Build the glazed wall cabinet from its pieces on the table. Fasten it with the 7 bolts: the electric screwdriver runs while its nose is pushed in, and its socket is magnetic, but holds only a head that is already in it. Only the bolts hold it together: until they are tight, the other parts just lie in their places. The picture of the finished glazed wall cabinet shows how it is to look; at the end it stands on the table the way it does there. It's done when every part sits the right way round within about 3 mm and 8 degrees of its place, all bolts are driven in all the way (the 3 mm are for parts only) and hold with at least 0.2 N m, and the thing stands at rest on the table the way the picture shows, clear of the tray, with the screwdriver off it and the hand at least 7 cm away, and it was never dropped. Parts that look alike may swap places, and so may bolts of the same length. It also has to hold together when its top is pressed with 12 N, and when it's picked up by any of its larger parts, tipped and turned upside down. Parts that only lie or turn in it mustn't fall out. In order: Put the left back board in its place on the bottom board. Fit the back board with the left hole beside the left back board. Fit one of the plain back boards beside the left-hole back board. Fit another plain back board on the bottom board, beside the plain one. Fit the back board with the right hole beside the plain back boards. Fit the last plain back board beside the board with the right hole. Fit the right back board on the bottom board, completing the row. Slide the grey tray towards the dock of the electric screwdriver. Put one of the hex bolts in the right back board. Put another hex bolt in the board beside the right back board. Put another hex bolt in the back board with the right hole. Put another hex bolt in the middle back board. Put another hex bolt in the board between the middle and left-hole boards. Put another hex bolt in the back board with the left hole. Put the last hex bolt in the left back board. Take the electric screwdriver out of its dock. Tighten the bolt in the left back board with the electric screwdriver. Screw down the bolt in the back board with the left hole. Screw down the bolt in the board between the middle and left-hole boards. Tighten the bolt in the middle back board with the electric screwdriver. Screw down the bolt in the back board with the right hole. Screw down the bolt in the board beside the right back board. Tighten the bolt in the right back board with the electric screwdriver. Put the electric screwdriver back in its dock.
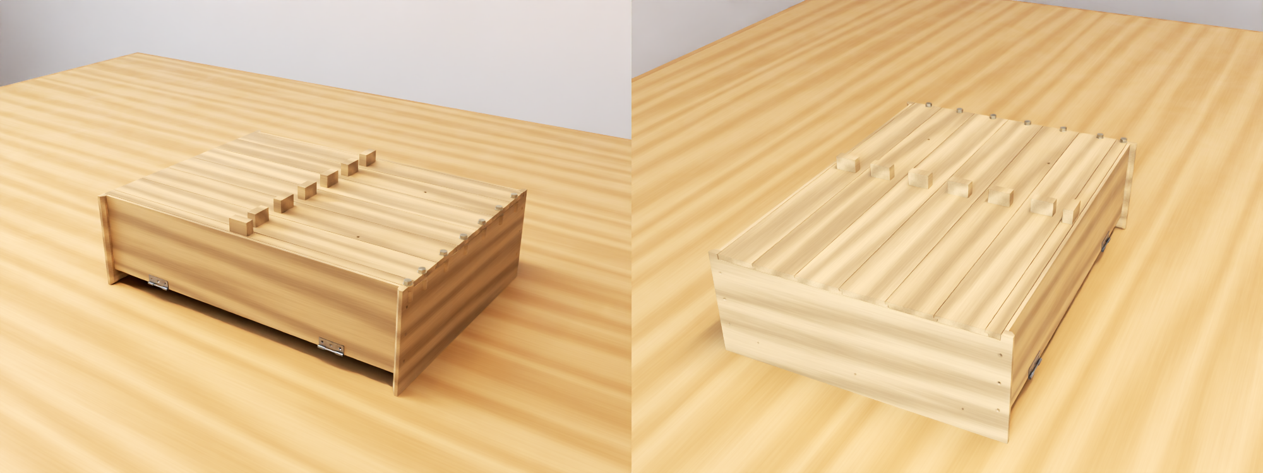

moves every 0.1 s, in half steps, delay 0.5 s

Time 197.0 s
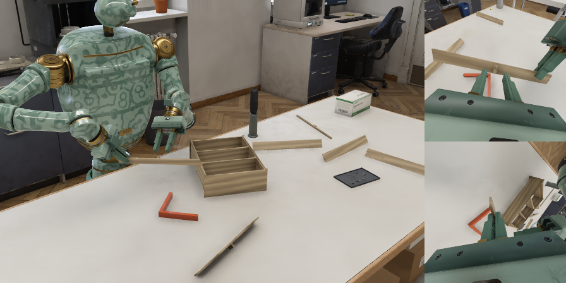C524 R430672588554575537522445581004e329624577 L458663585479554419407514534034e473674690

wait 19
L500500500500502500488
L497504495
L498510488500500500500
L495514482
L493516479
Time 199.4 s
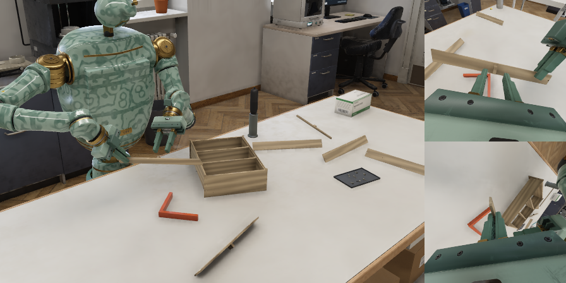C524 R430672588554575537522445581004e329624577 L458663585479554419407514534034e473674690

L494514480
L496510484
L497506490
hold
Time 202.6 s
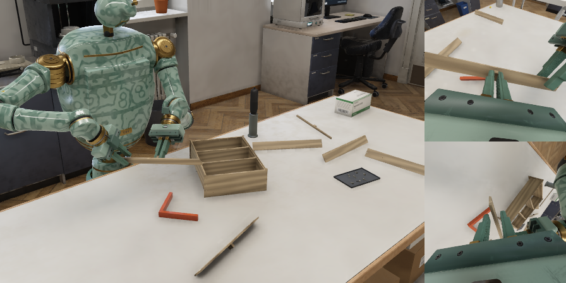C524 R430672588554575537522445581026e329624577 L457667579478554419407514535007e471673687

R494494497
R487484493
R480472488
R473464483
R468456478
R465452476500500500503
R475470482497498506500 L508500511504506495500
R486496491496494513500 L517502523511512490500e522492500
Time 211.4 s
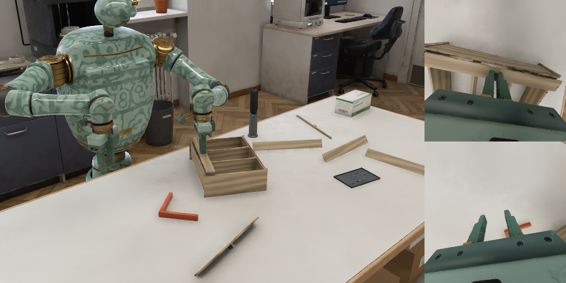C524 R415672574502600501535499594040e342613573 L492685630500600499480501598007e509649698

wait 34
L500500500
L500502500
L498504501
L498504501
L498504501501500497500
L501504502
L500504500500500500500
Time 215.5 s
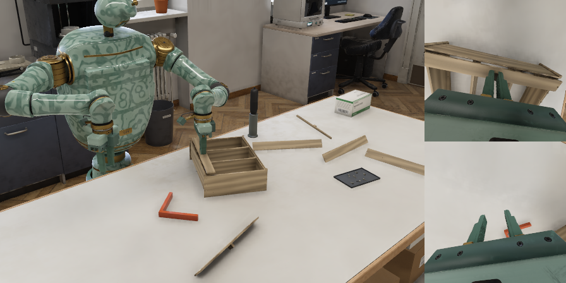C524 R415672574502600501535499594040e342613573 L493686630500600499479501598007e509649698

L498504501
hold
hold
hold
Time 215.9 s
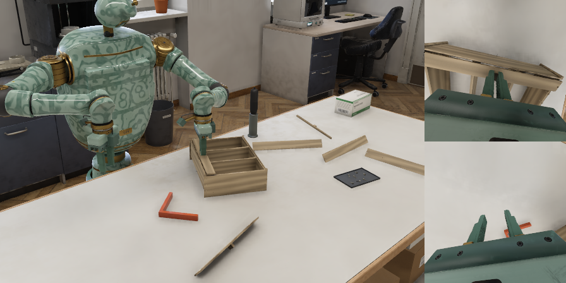C524 R415672574502600501535499594040e342613573 L492687630500600500479500598007e508650698

L497500499
hold
L498500501
hold
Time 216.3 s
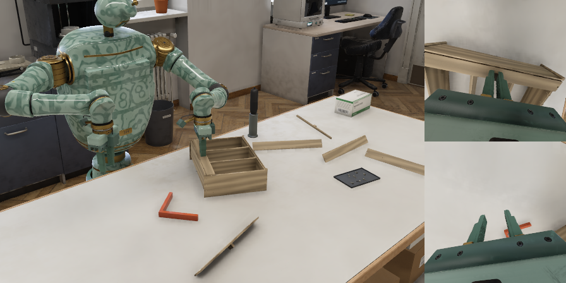C524 R415672574502600501535499594040e342613573 L492688630500600500479500598007e508650698

L501502502
hold
hold
hold
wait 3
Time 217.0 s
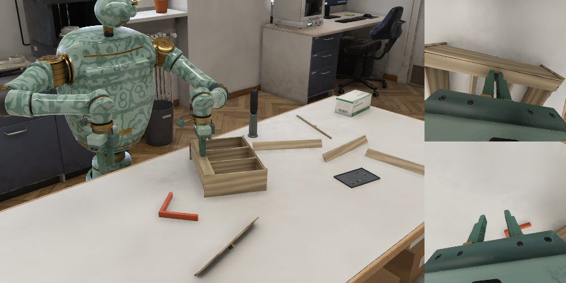C524 R415672574502600501535499594040e342613573 L492688630500600500479500598007e508651698

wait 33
L501500502
L500500500500500500515
hold
hold
L498498501
hold
hold
hold
hold
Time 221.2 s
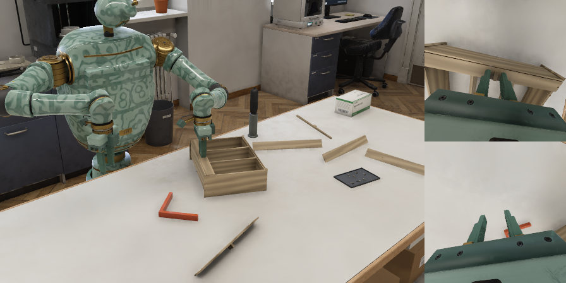C524 R415672574502600501535499594040e342613573 L492688630500600500479500598022e508651698

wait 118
L499488503
L499472503
L510456506501502497500e514472497
L526448511500502496505
L554458521500506491500
L580480533501510488500
L596494540500512487500
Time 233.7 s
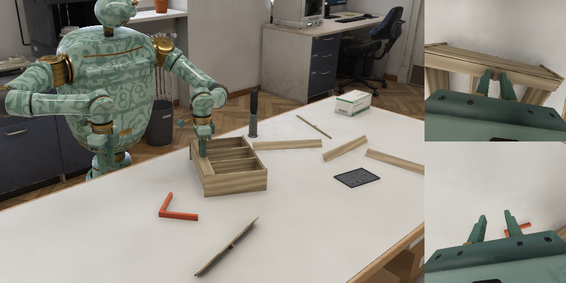C524 R415672574502600501535499594040e342613573 L492686630500600499479501598022e509648698

L601498542500512487503
L601498542501512484500
L601496542501512484500
L601496542501512484500
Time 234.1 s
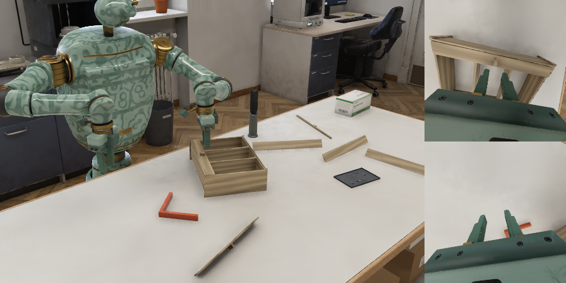C524 R415672574502600501535499594040e342613573 L498678632504600499482501598027e513643700

L602496544499512485505e498516539
L601498542499512485500
L601498542501512484500
L600498540501512484500
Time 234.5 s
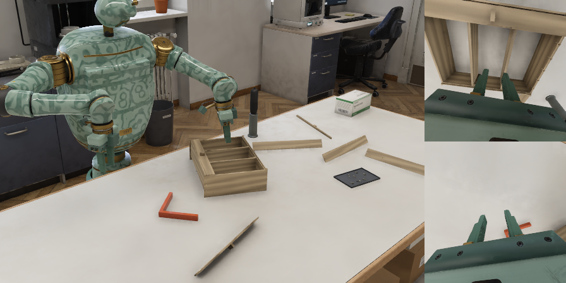C524 R415672574502600501535499594040e342613573 L519677640514599498491503600030e516643711

L600498540500512482505
L599498538498512483500
L598498537499514485503
L601496538499514485500
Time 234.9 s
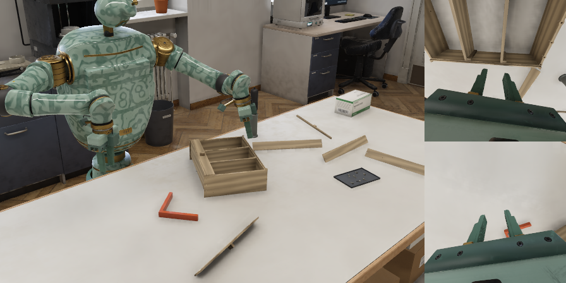C524 R415672574502600501535499594040e342613573 L541676649523597496500504600035e516646719

L602496539498512483500
L597496539498510483500
L593496535499510485503
L575496526500510487500
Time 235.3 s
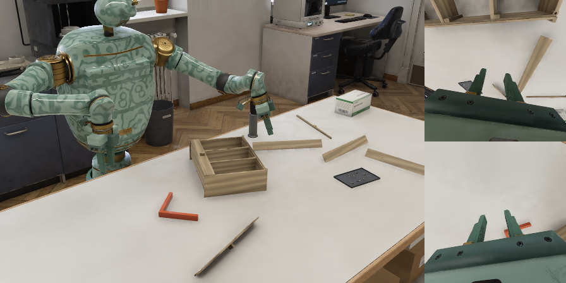C524 R415672574502600501535499594040e342613573 L562676658534594494510503599040e517646725

L556496520499508489500
L532498513498504492500
L512498505
hold
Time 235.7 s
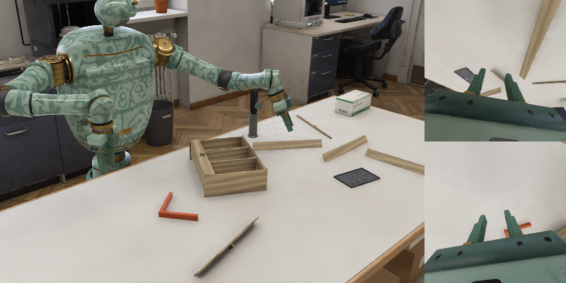C524 R415672574502600501535499594040e342613573 L584676666542590490519501598043e518643728

L499498498
hold
hold
hold
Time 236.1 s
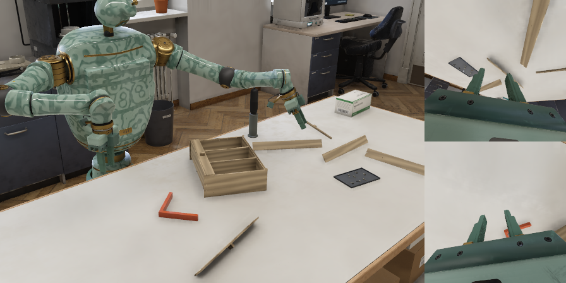C524 R415672574502600501535499594040e342613573 L596676671548587488525500597046e519640728

hold
B500501499
B499505498
B498508496
B498506497
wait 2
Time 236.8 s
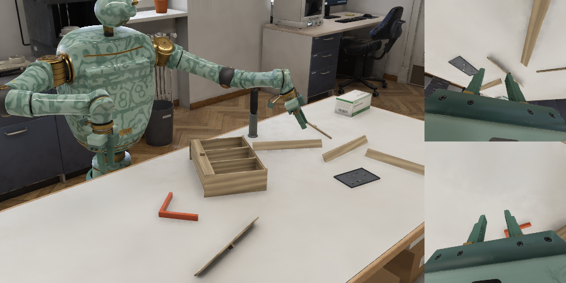C524 R415672574502600501535499594040e342613573 L596675671549587487524500597046e519641728

B500501499
B500502499
B499503498
B499503498
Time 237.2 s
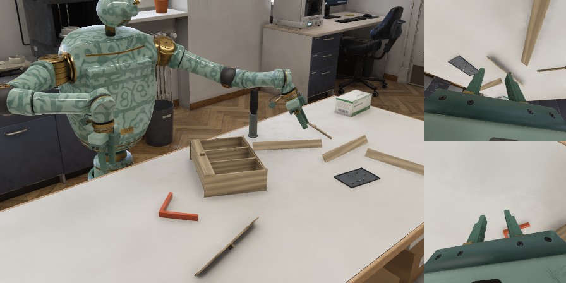C524 R416672576501600501536499593040e343613575 L598676671548587487525501597046e521641729

B499504498
B499505498
B499505497
B499505497
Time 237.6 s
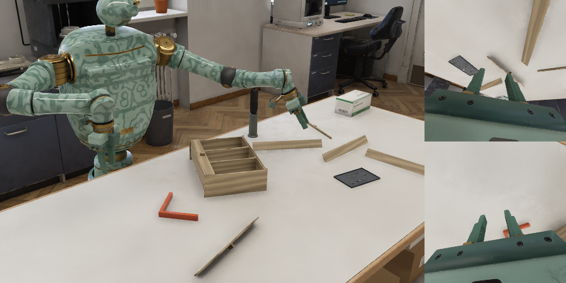C524 R415672576502600501536499593040e343613576 L598675671548587487525500597046e521641729

B498506497
B498507497
B498507496
B498507496
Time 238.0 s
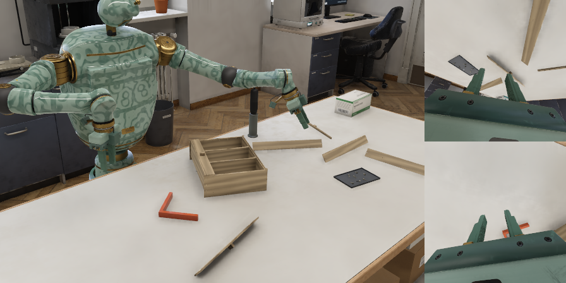C524 R416672577502600501537499593040e343613578 L599675671548587487526500597046e522641729

B498508496
B498509496
B498509495
B498509495
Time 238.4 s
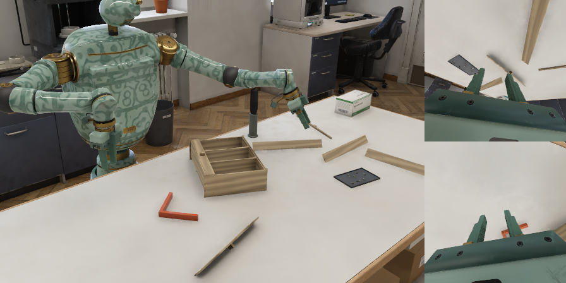C524 R416672579502600501537499593040e343613580 L600675671548587486527500596046e524641730

B498509495
B498510495
B497510495
B497510495
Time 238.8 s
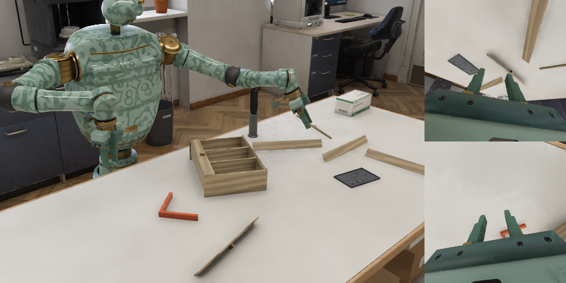C524 R417672582502600501539499592040e344613584 L602675672548587485528500596046e527641732

B498510495
B498511494
B497511494
B497511494
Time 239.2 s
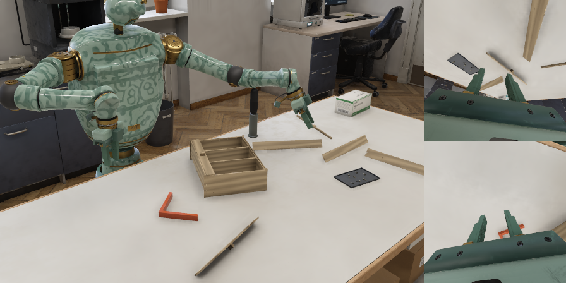C524 R417672584502600501540499592040e345613587 L603675671548587485530500596046e529641733

B497511495
B497511495
B498511494
B498511494
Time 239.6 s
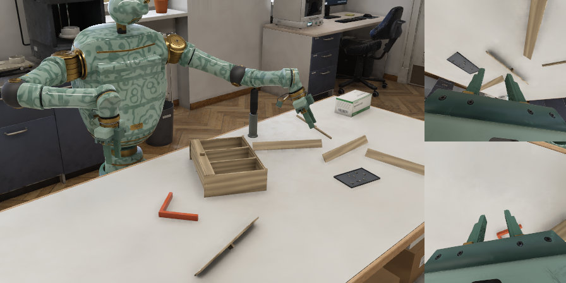C524 R418672588502600501542499591040e346613593 L606676671547587484531500595046e533641734

B497511494
B497510495
B497510495
B498510495
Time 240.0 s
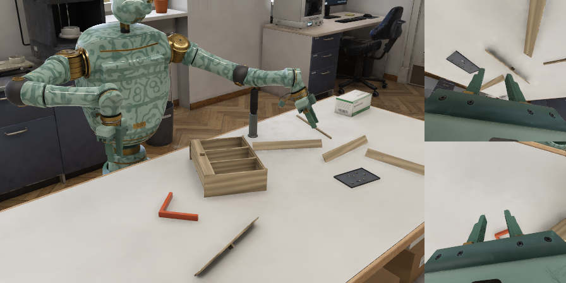C524 R419672591502600501543499590040e346613596 L608675672547587483533500595046e536641736

B498510494
B498510495
B497510495
B497509495
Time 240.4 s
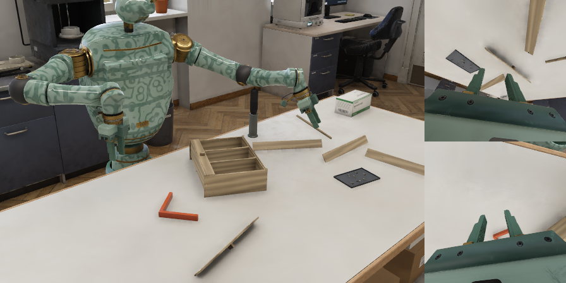C524 R420672594502600501544499590040e347613601 L610675672547587482534500594046e539641737

B498508495
B498508496
B498508496
B498508496
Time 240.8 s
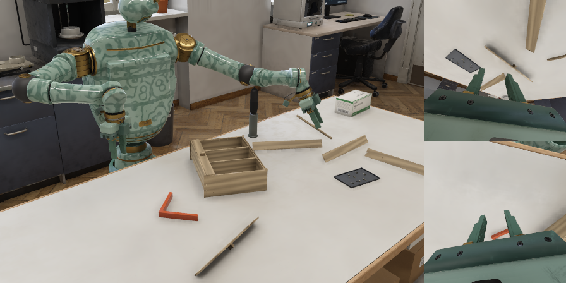C524 R421672598502600501546499589040e349613606 L613675672547587482536500593046e543641738

B499507497
B499506497
B498506497
B498505497
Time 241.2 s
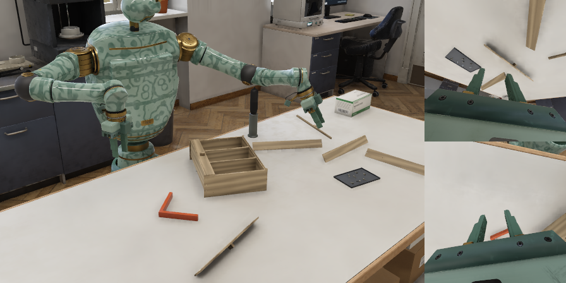C524 R421672600502600501547499588040e349613609 L614675672546587481537500593046e545641739

B499505497
B499504498
B499503498
B499503499
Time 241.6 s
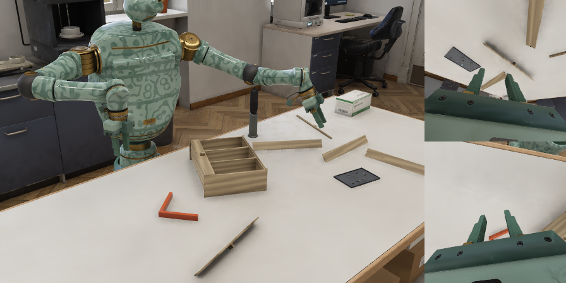C524 R422672602502600501548499588040e350613611 L616676672546587481538500593046e547641740

B500503499
hold
hold
B499501499
